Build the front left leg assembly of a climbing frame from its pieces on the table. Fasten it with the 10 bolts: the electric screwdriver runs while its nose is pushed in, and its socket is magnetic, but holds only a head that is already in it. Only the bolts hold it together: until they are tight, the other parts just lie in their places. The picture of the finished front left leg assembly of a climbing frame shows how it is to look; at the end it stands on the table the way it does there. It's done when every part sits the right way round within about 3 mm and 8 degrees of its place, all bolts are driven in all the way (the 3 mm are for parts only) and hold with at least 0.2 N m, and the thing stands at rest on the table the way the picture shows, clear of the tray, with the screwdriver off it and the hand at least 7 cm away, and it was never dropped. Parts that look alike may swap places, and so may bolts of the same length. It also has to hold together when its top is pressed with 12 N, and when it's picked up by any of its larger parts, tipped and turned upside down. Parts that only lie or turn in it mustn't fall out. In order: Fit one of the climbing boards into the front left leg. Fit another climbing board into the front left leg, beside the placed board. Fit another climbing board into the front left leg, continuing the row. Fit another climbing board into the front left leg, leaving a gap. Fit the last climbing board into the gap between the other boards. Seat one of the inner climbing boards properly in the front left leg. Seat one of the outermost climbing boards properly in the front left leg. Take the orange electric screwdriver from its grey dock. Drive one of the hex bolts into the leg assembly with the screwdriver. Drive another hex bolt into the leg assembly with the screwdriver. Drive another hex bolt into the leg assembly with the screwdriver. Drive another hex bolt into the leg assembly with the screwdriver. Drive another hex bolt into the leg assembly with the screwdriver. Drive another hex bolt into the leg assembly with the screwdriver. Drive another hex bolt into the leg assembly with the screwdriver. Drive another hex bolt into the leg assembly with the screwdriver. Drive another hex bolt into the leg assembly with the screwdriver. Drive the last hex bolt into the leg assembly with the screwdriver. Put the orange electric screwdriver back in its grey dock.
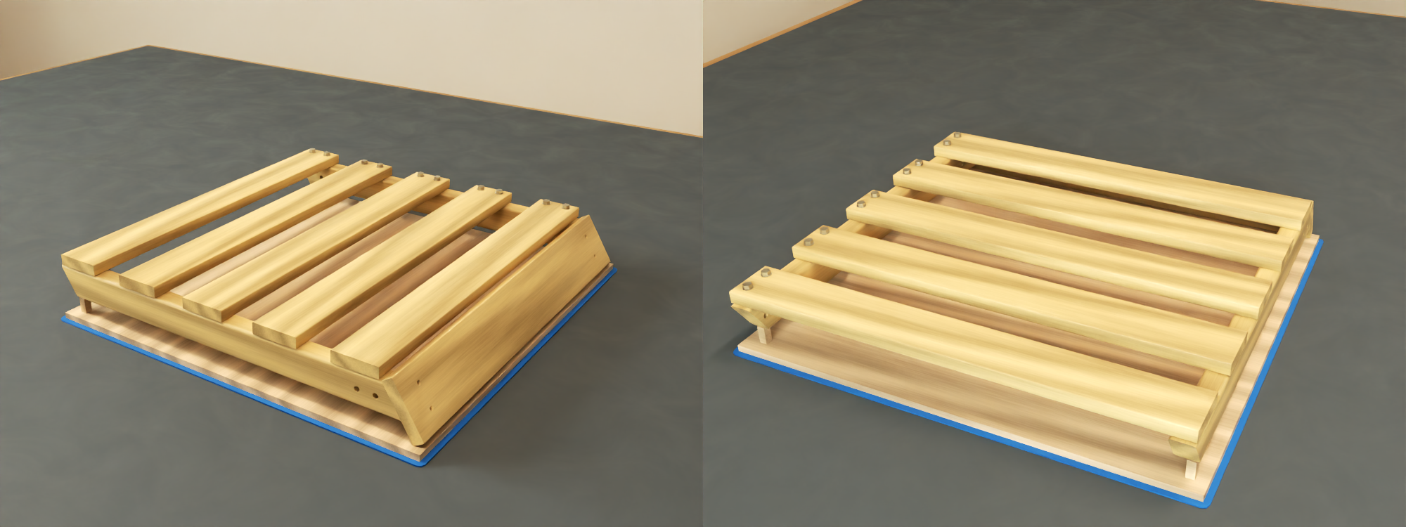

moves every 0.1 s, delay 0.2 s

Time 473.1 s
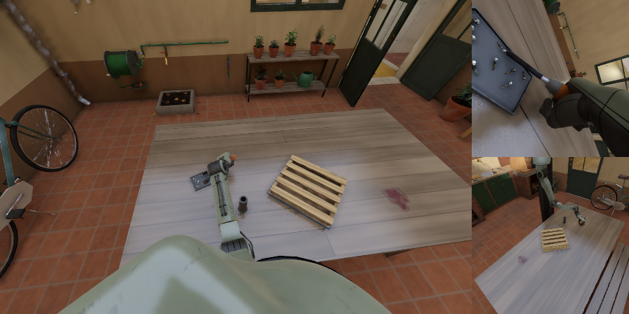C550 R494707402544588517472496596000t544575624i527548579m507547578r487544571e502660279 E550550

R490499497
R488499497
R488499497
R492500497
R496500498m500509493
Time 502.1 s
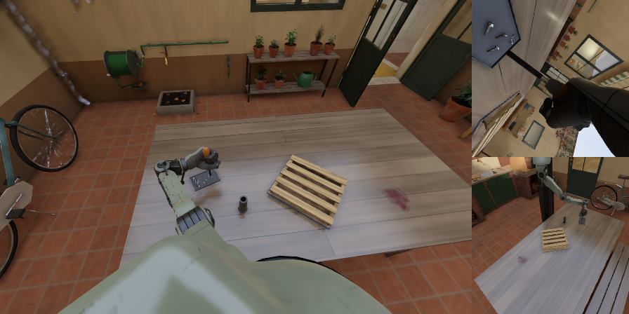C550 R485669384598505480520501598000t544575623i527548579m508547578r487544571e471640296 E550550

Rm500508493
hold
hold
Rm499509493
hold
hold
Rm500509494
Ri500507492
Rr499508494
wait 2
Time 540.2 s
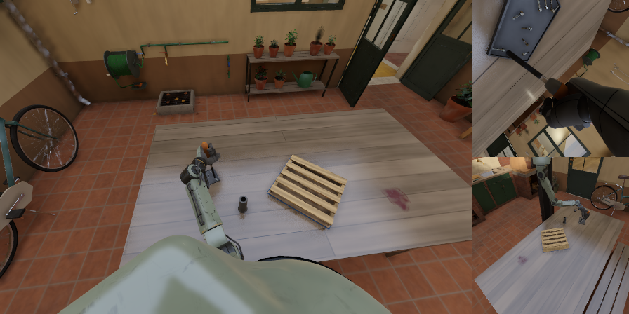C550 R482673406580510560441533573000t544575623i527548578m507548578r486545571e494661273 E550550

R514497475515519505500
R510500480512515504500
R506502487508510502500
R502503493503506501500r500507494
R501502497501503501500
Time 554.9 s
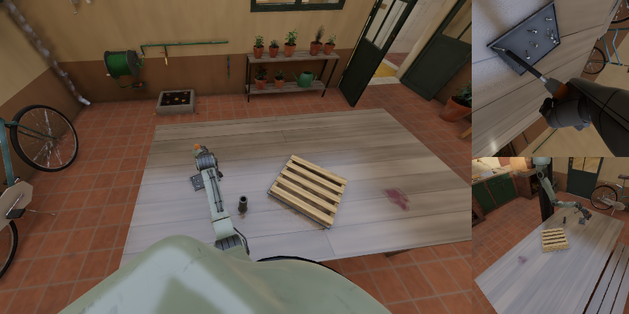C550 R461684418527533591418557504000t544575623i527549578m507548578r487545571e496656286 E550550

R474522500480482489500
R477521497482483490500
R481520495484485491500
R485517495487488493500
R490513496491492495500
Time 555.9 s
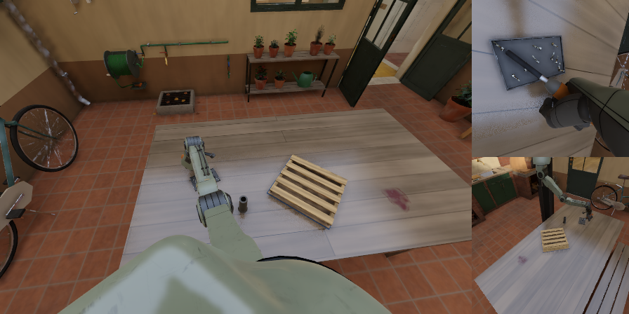C550 R443704415505564577445566449000t544575623i526549578m507548578r487545571e485636309 E550550

hold
hold
R501499499i501507492
hold
hold
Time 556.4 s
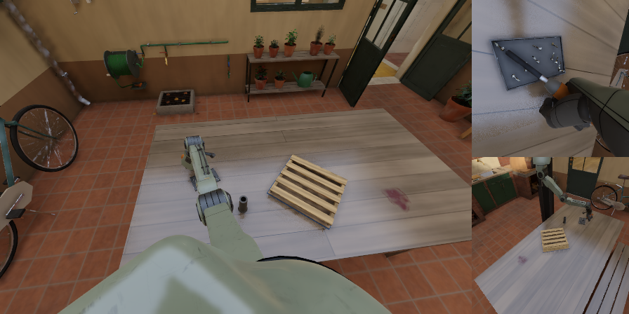C550 R443704415505565576445566448000t544575623i526548578m507548578r487545570e485635310 E550550

R500499499500500500500
hold
hold
Rr499508495
hold
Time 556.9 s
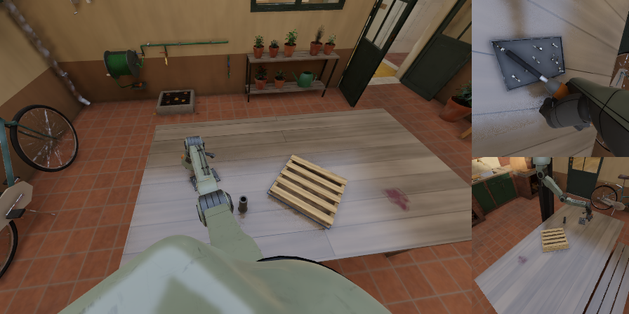C550 R443704415505564577445566448000t544575623i527548578m507548578r486545570e485635309 E550550

hold
hold
Ri501507492
hold
hold
hold
hold
hold
hold
hold
Rr500507495
hold
hold
hold
hold
hold
hold
hold
hold
hold
Rr499507495
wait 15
R502500500
R503501499
R504502498
R504502498r499507494
R503502498
R501502499
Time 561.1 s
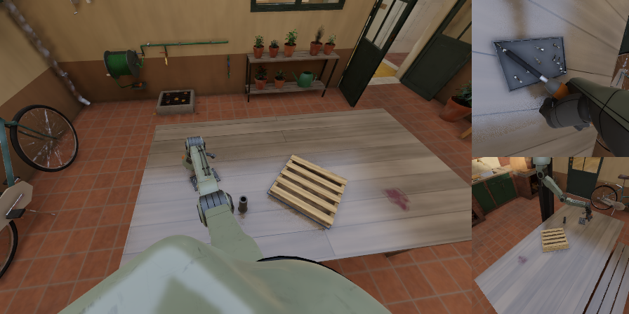C550 R445705415505564577445566448000t544575623i527549578m507548578r487545571e486636309 E550550

R501501499
R502500500500500500500
R503499500502501499500
R504497500506503497500
R505495501511506495500
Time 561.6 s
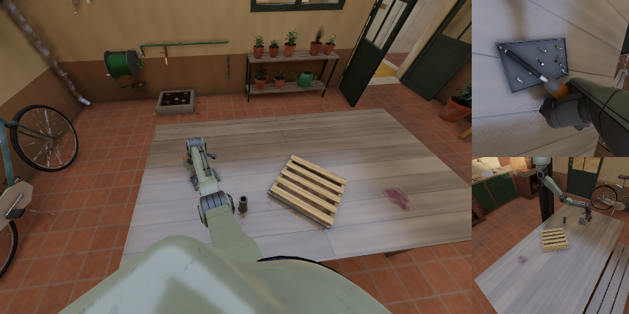C550 R446706415506564577445566449000t544575623i527548578m507548578r486545570e486637308 E550550

R506494501514507494500r500507495
R506493501515508494500
R506493500516508494500
R506493499516508494500
R506492498515508493500
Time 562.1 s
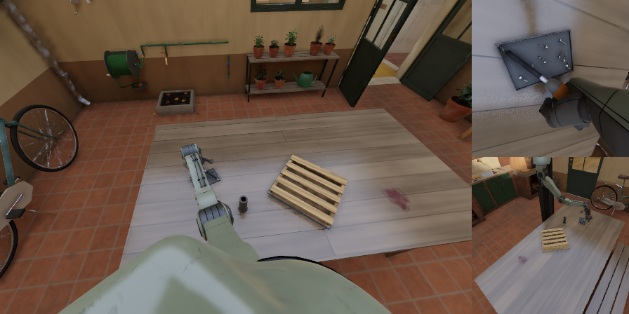C550 R449702417520547586448579469000t544575623i527548578m507548578r487545570e485643300 E550550

R505492498516508493500
R505492497515507494500
R504492497513507495500
R503494497510505497500
R502497498r499507495
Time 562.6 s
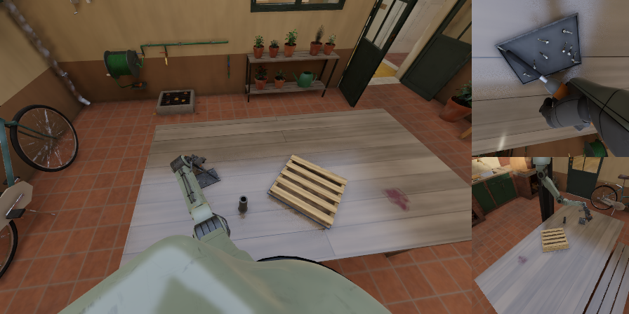C550 R452696417537518591456590500000t544575623i527548578m507548578r487545570e483649292 E550550

R502497498502500499500
R502497499
R502498499
R502498499
R501498499
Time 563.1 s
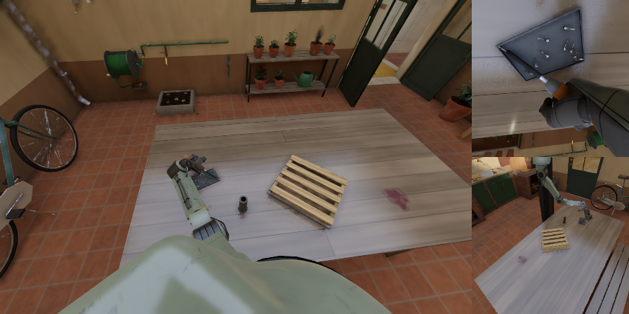C550 R453693417542508590459591511000t544575623i527549578m507548578r487545570e482650289 E550550

R500498500
R497495501
R494491502
R493490502
R494492502
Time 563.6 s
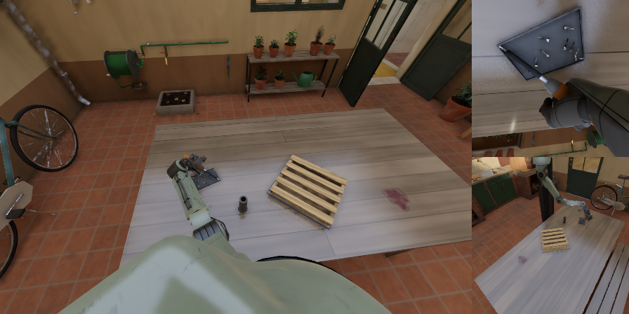C550 R452692417542507591459591511000t544575623i527549578m507548578r487545570e481649290 E550550

R497495501
hold
R500499500499500501500
hold
hold
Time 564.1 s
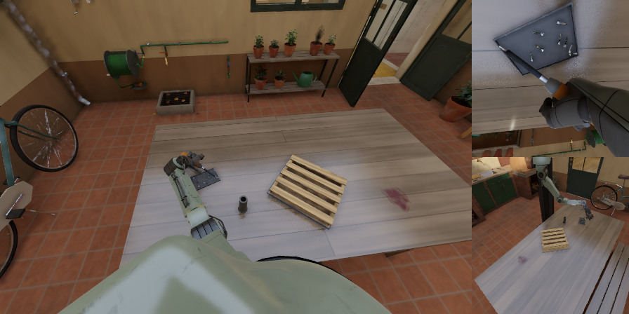C550 R450689418542507591459591511000t544575623i527549578m507548578r487545570e480649291 E550550

hold
hold
Rm500509495
hold
hold
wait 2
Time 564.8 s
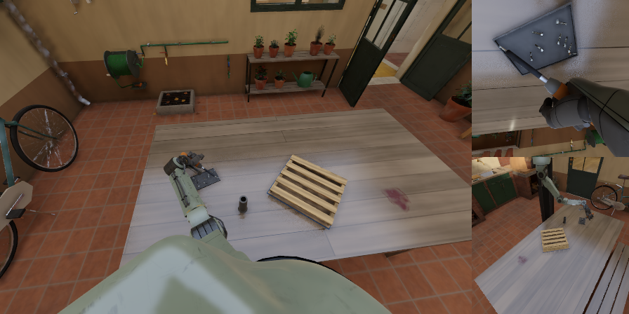C550 R450689418542508591459590511000t544575623i527549578m507548578r487545571e480649291 E550550

Rm500508494
hold
hold
hold
hold
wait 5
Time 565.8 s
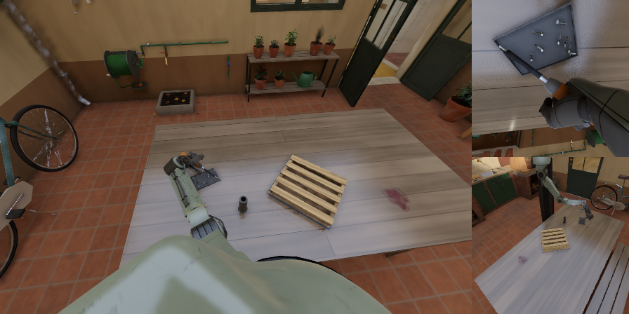C550 R450689418542508591459590511000t544575623i527549578m507548578r487545571e480649291 E550550

hold
hold
hold
hold
hold
hold
hold
hold
Rr500506495
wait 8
Rr499506495
hold
Rm499508494
hold
hold
hold
Rm500508494
hold
hold
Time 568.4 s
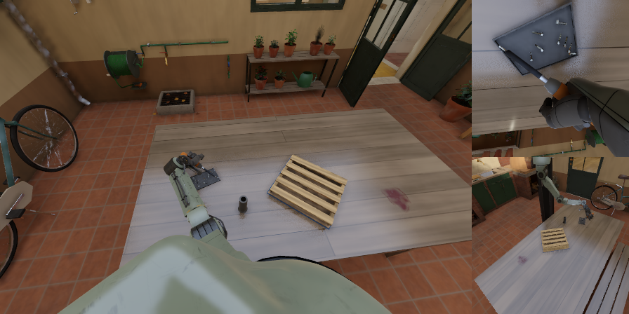C550 R450689418542508591459590511000t544575623i527549578m507548578r487545570e480649291 E550550

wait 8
Rm501508494
hold
hold
hold
Ri501507493
hold
hold
Rm499508494
hold
hold
hold
Ri501507492
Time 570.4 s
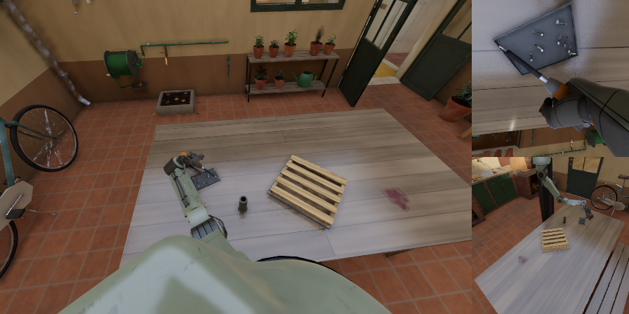C550 R450689418542508591459590511000t544576623i527549578m507548578r487545570e480649291 E550550

hold
Rr500507495
hold
Rm500509495
hold
hold
hold
hold
Rm500508494r499507495
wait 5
R502499500
R507498501500501501500
R514495502502503502500
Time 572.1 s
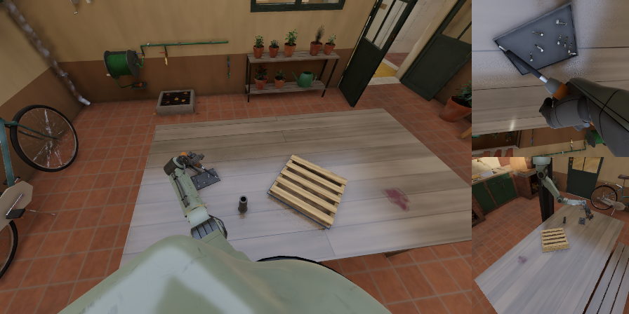C550 R450689418542508591459590511000t544576623i527549578m507548578r487545570e480649291 E550550

R524491503504504503500r499506495
R534488505505505505500
R542486506507506506500
R547485506508508506500i500507492
R548485505508508506500
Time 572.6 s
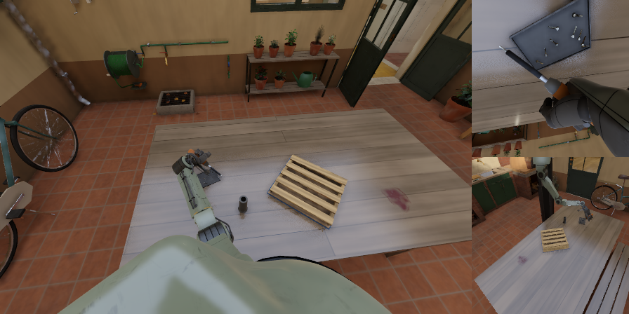C550 R466684420548503587454586522000t544576623i527549578m507548578r487545570e488653288 E550550

R547485504508508506500
R548486503508508506500
R548485503508508506500m500508494
R546486502508507506500
R545486502508507506500
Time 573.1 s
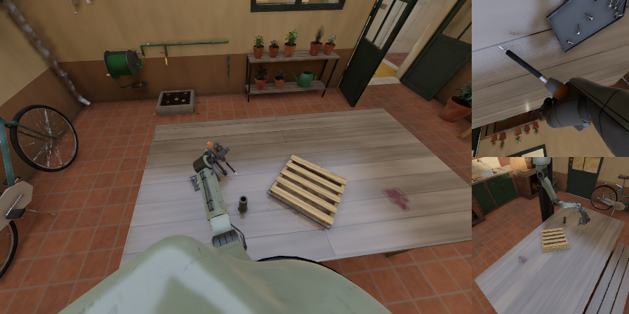C550 R490677422560497580449576540000t544576623i527549578m507548578r486545570e496656284 E550550

R546486502507508506500
R546485502508508506500
R547486502508508506500
R547487503508508506500i501507492
R547486503508508506500
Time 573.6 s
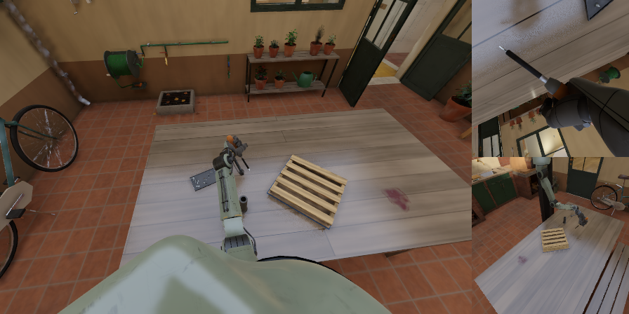C550 R519668424572493569448561560000t544576623i527549578m507548578r486545570e505659282 E550550

R548487502508508507500
R549488501508508507500
R549489500508508507500
R548489500508508506500
R548488500508508506500
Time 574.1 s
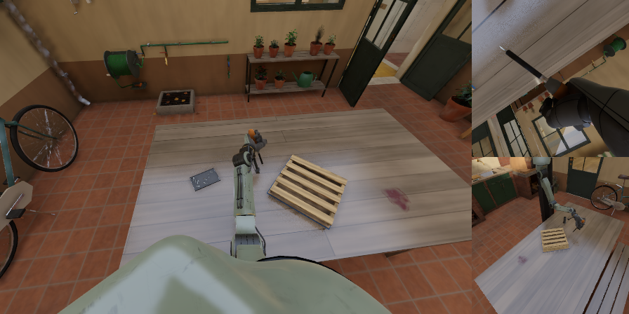C550 R547662425583493556452544576000t544576623i527549578m507548578r486545570e512658284 E550550

R548489500508508507500
R548489499508508507500
R550487500509508507500
R551487501509508507500
R550489500508508507500
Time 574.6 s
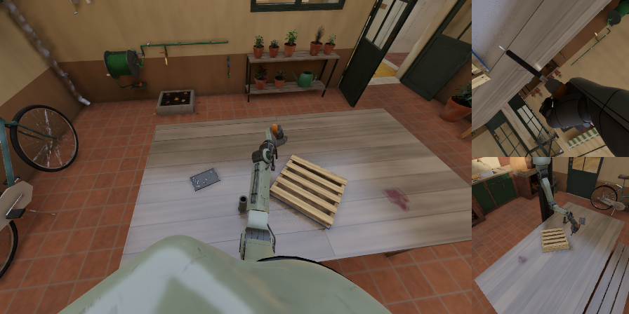C550 R571656424590495543460527587000t544576623i527549578m507548578r486545570e518656287 E550550

R547491499508508507500i501506491
R541494500508507507500
R533499500506506505500
R523504500504504504500
R513507500502502503500
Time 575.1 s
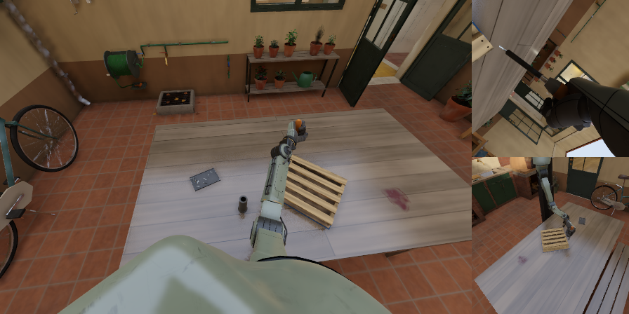C550 R597652424596501529471508595000t544575623i527548578m507548578r486545570e527651294 E550550

R504507500i501507492
R500506500r500506496
R499505500
R499502500
R499501500
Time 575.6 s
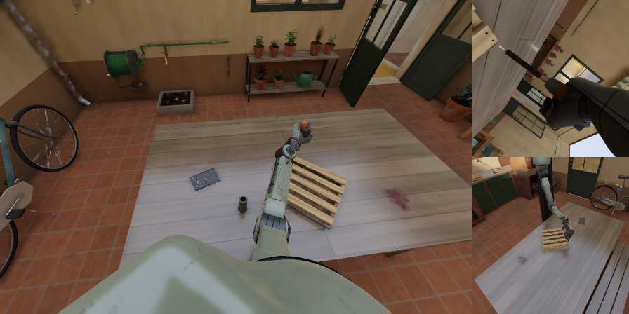C550 R603655424596502527473504596000t544575623i527548578m507548578r487545570e530649296 E550550

hold
hold
hold
hold
R500499500501500501500
hold
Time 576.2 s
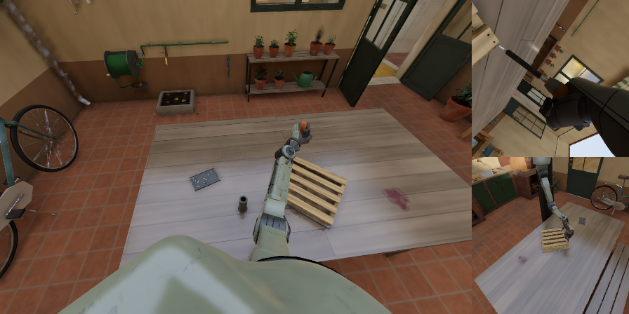C550 R602656424596502527473504596000t544575623i527548578m507548578r487545570e530649296 E550550

hold
Rm499509495
hold
hold
hold
hold
